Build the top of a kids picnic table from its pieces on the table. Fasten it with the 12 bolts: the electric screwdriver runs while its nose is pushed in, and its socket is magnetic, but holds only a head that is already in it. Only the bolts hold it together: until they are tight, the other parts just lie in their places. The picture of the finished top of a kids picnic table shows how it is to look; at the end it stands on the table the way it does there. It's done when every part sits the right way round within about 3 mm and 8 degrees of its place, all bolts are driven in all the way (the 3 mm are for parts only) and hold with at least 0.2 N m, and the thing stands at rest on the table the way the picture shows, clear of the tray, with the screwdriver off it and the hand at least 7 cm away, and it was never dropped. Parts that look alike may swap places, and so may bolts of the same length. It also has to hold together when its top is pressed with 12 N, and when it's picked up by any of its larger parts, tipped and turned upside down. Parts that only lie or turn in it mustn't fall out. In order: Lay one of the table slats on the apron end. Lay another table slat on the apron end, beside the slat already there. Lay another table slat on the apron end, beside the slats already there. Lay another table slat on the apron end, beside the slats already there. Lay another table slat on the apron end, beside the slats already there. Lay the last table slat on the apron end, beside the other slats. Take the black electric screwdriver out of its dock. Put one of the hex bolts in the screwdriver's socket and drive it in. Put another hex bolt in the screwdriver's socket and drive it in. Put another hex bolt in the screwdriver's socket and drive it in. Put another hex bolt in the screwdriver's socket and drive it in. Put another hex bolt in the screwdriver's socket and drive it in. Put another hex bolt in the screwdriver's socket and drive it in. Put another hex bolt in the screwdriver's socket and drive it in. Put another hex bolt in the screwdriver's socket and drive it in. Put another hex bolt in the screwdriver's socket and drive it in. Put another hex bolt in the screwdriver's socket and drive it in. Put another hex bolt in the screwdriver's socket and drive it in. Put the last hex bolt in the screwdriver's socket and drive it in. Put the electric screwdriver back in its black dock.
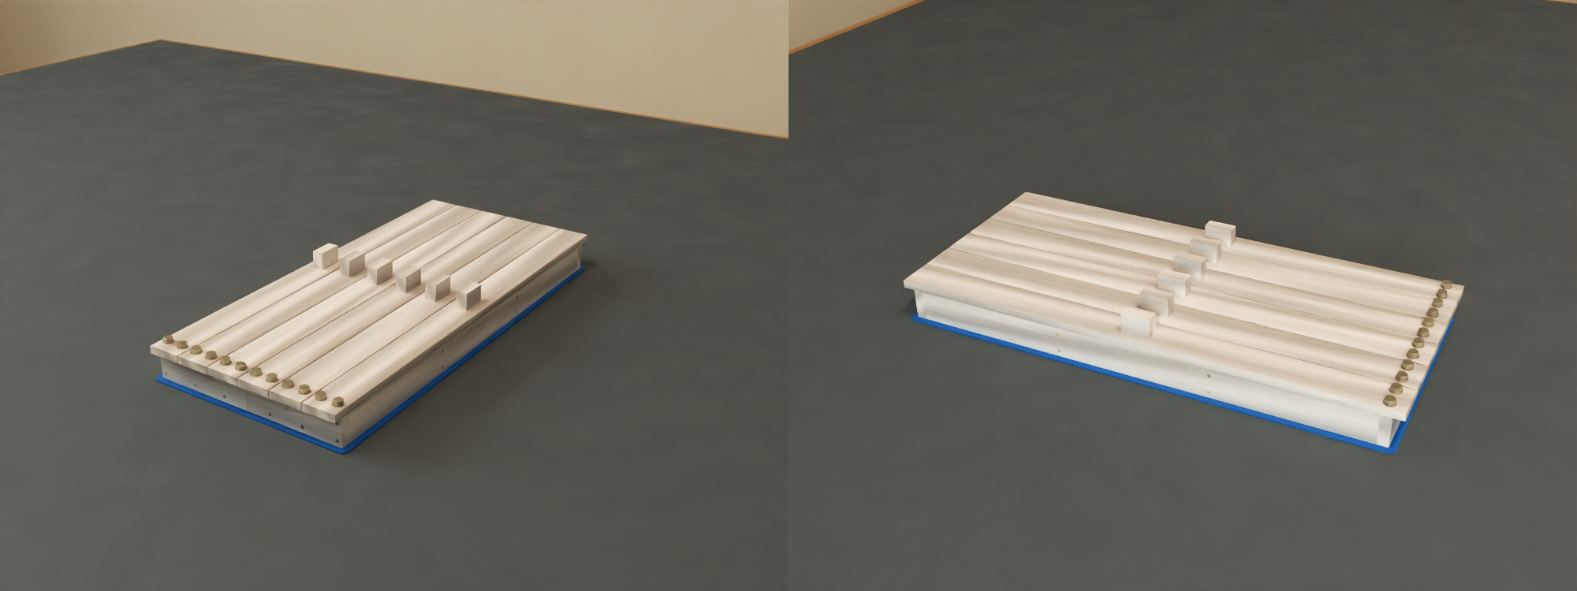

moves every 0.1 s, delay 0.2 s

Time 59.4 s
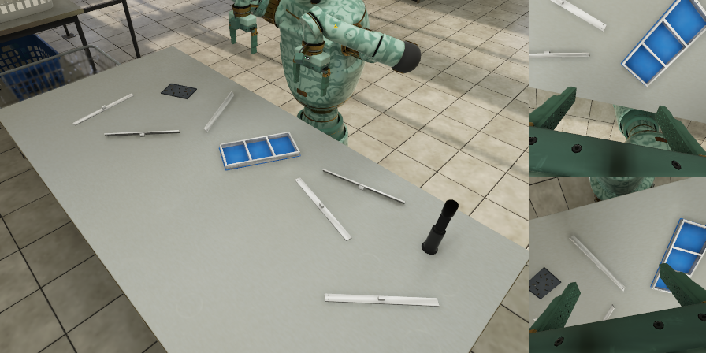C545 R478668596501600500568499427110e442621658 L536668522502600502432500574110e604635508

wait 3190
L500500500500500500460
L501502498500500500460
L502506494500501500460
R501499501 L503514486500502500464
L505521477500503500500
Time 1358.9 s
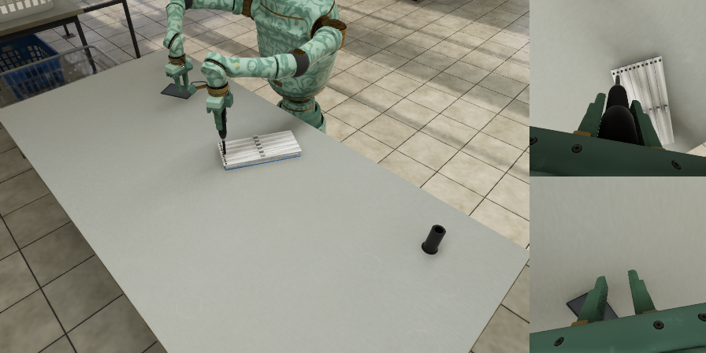C545 R409718604501600498440499420030e410646674 L461696509503600498526501597034e525654540

B500525500
B500536500
B500544500
L501498500 B500552500
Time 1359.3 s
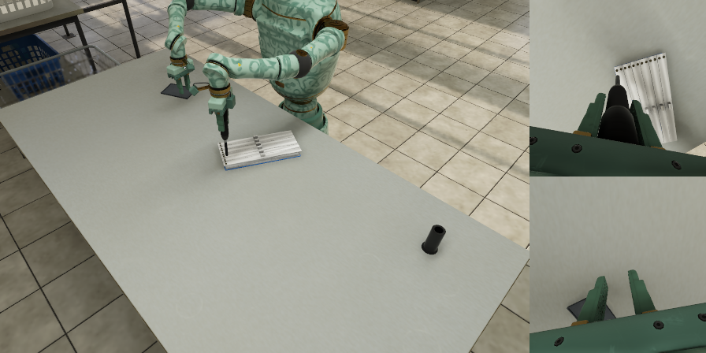C545 R414718598501600498440499420030e416646667 L466696503503600498526501597034e532654533

B500558500
B500563500
B500563501
L500498501 B500563501
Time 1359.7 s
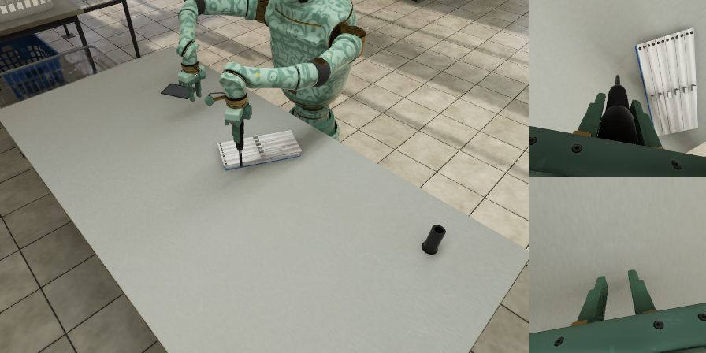C545 R430718581501600498440499420030e433646649 L482696486503600498526501597034e548654515

B500560500
B500555500
B500548501
B500540500
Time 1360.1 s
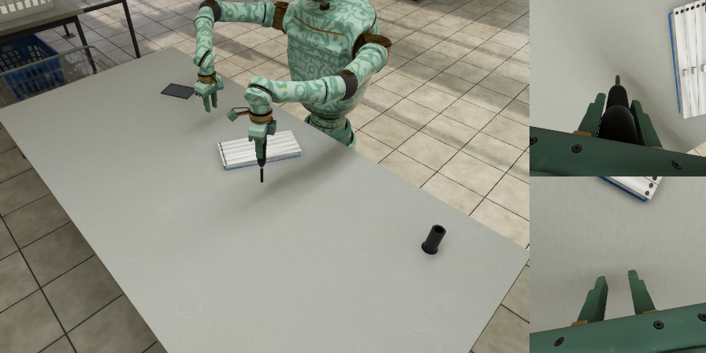C545 R448718562500600498440499420030e450646631 L500696467503600499526501597034e565654496

B500530500
R499500502500500500500 B500519500
hold
hold
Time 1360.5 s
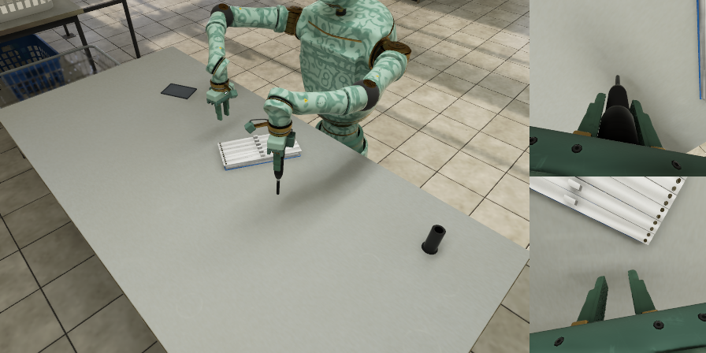C545 R458718551500600498440499420030e458646622 L510696456503600499526501597034e574654488

hold
hold
hold
hold
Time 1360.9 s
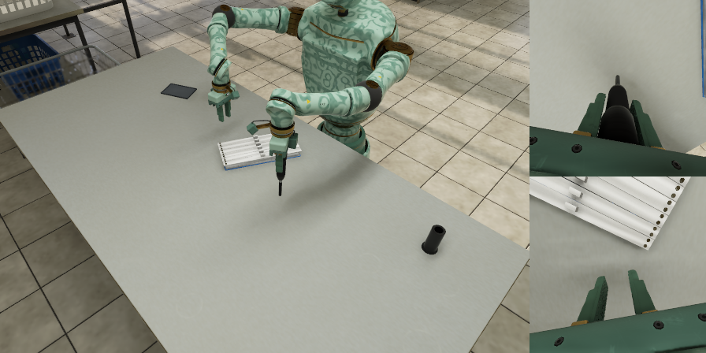C545 R459718550500600498440499420030e459646620 L511696455503600498526501597034e575654486

hold
hold
hold
hold
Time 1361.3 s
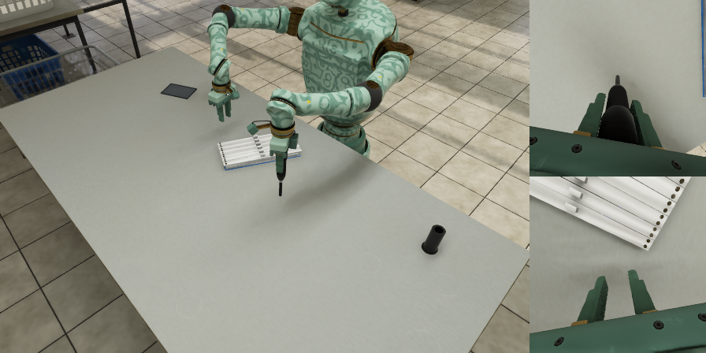C545 R459718550500600498440499420030e459646620 L511696455503600498526501597034e575654486

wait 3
R501497501 L503498500
R501492501 L508497498
R500484501 L517496495
R500475501 L526495492
R500472501 L535494489
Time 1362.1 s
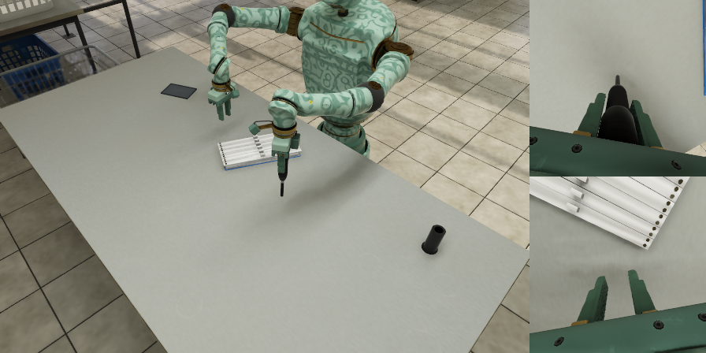C545 R459715550500600498440499420030e459644621 L514695454503600498526501597034e578655484

R500478500 L541493487
R500486500 L546492484
R501493500 L550492483
L551491482
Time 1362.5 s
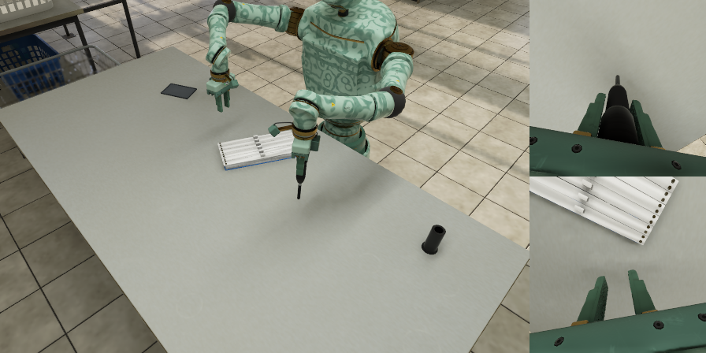C545 R458707550500600498440499420030e460640622 L528694449503600498526501597034e590655479

L551491483
L549492484
R500500501 L548492485
L547492486
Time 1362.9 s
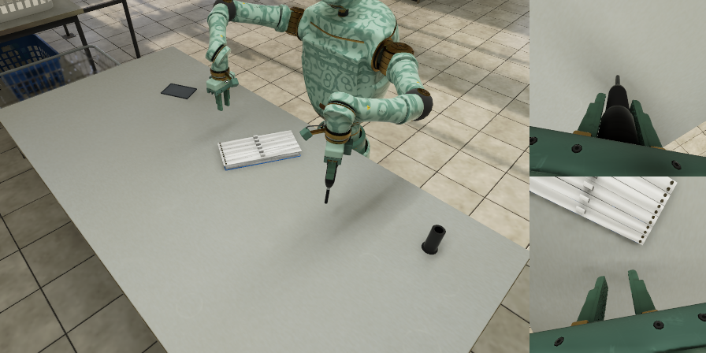C545 R459706550500600498440499420030e460639622 L552690440503600498526501597034e612655475

L546492486
L546492485
L548491484
L548491483
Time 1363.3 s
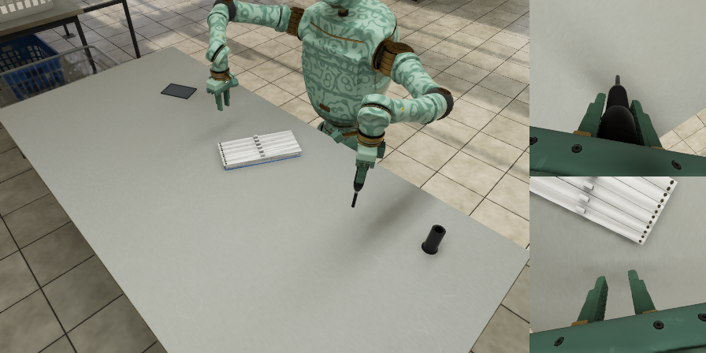C545 R459706550500600498440499420030e460639622 L571688434503600499526501597034e626655476

L549490483
L548490483
L547491483
L545492484
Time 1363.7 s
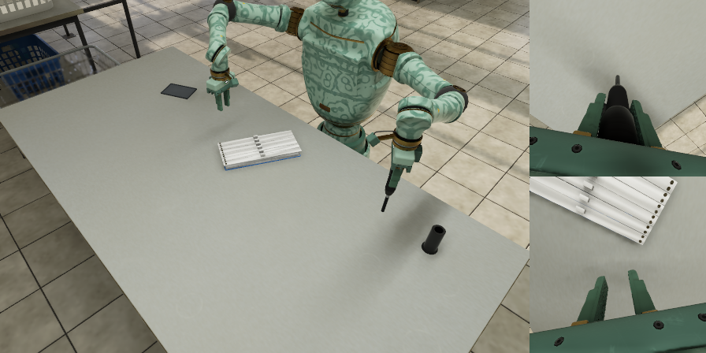C545 R459706550500600498440499420030e460639622 L589685427503600499526501597034e634654477

L545493485
L545494485
L545494484
L541495485
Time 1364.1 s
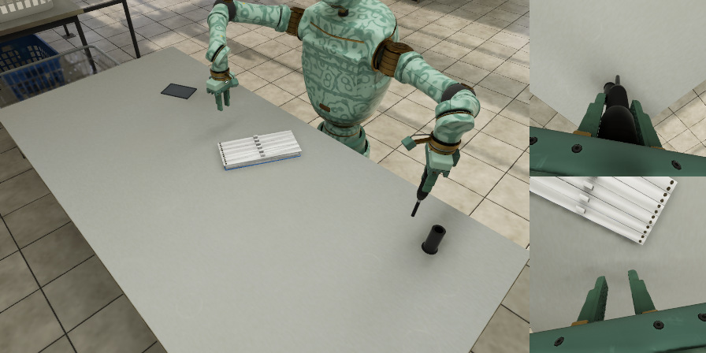C545 R459706550500600498440499420030e460639622 L609682420503600499526500597034e640653479

L531498490
L519500494
L509501497
L502501499
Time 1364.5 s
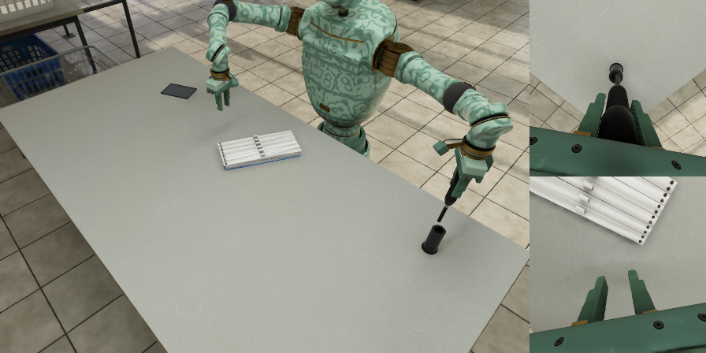C545 R459706550500600498440499420030e460639622 L624681414503600499526500597034e641653479

hold
hold
hold
hold
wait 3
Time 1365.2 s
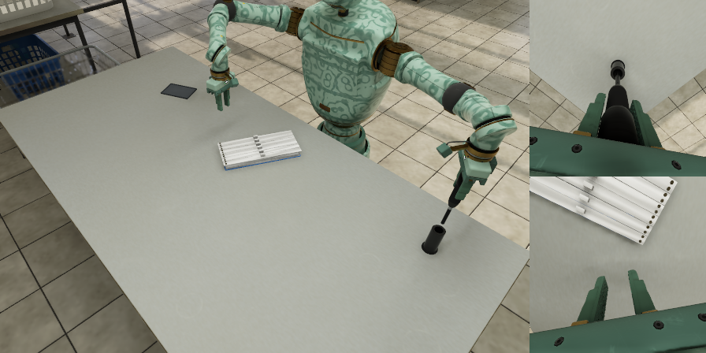C545 R459706550500600498440499420030e460639622 L625682413503600499526501597034e641653479

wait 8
L501500501
L500502500
L500506500
L500514501
L500522501
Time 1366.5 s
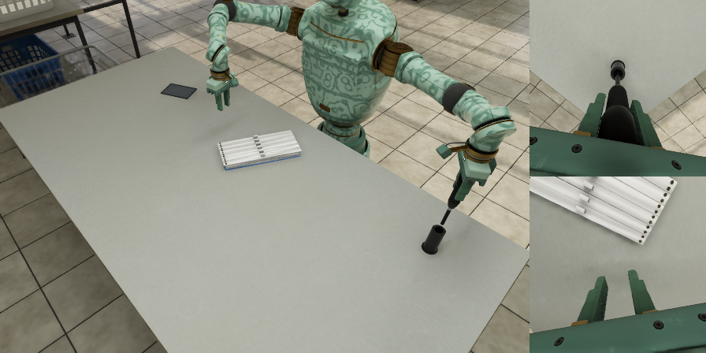C545 R459706550500600498440499420030e460639622 L625683413503600499526501597034e641653479

L500529500
L500533500
L501535501
L500532501
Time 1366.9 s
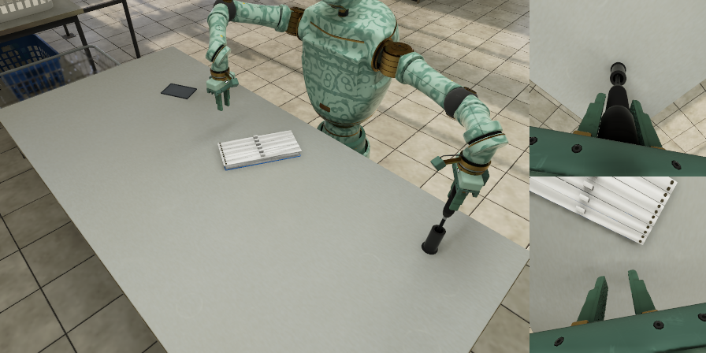C545 R459706550500600498440499420030e460639622 L625696413503600499526500597034e645659480

L501525501
L500518501
L501512501
L501507501
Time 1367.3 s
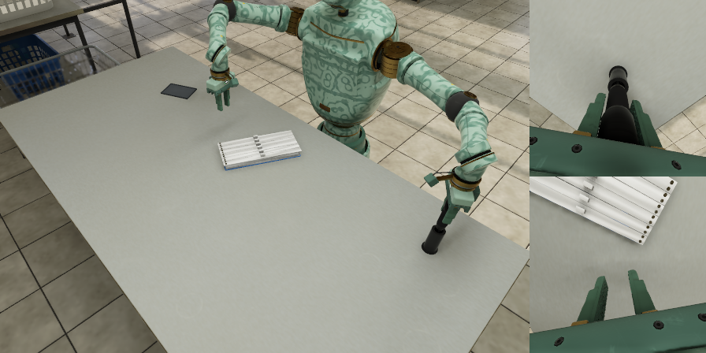C545 R459706550500600498440499420030e460639622 L625707413503600499526500597034e647662481

L500504501
L500502501
hold
hold
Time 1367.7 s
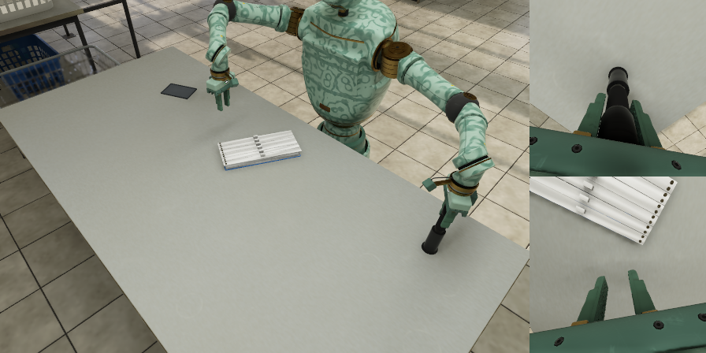C545 R459706550500600498440499420030e460639622 L625711413503600499526500597034e648663482

hold
hold
hold
L500499500500500500526
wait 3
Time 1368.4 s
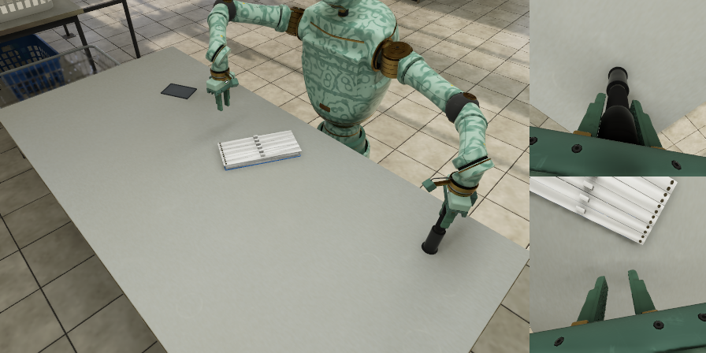C545 R459706550500600498440499420030e460639622 L625711413503600499526500597057e647663481

L501498501
L501494501
L500487501
L500479501
L499470501
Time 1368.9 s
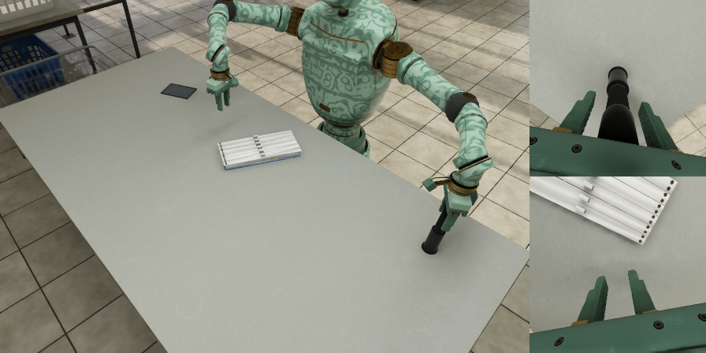C545 R459706550500600498440499420030e460639622 L625710413503600499526500597060e647663482

L499461501
L500458501
L501464501
L500472501
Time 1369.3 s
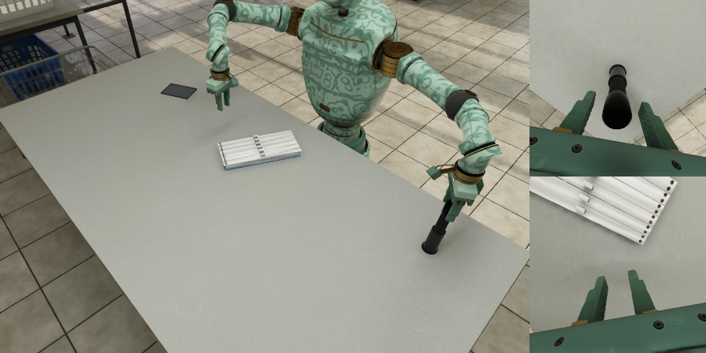C545 R459706550500600498440499420030e460639622 L625698413503600499526501597060e646660481

L500482500
L500490500
hold
hold
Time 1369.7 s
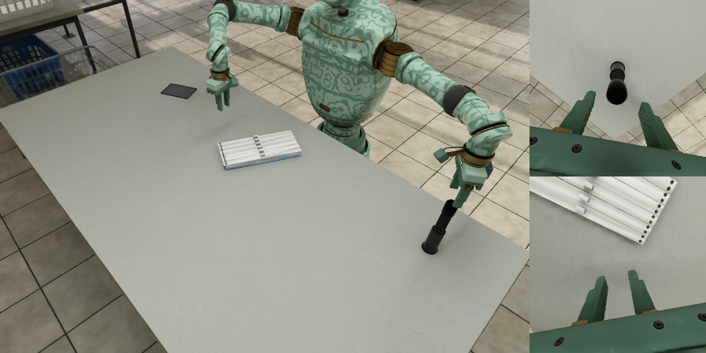C545 R459706550500600498440499420030e460639622 L625686413503600499526501597060e642655479

hold
hold
hold
hold
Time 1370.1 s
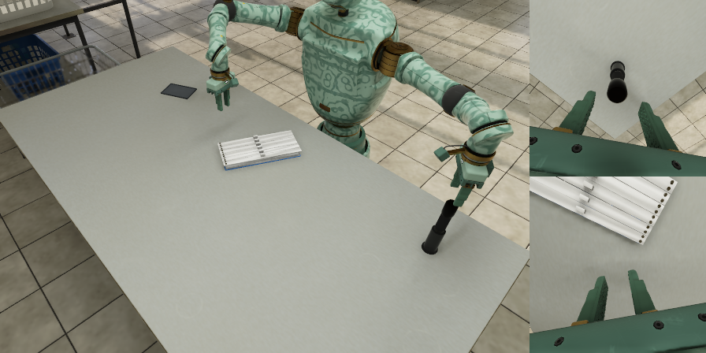C545 R459706550500600498440499420030e460639622 L625685413503600499526500597060e641655479

hold
hold
hold
hold
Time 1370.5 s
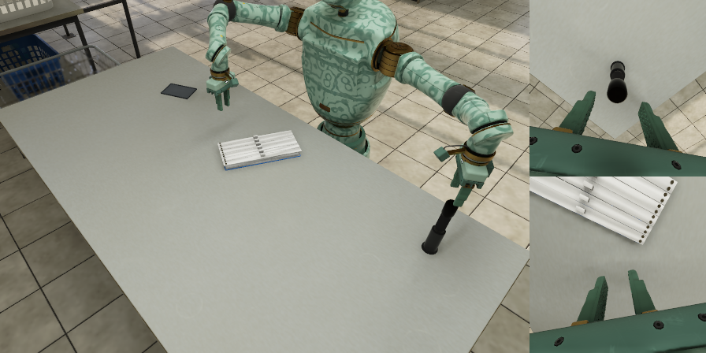C545 R459706550500600498440499420030e460639622 L625685413503600499526500597060e641655479

done
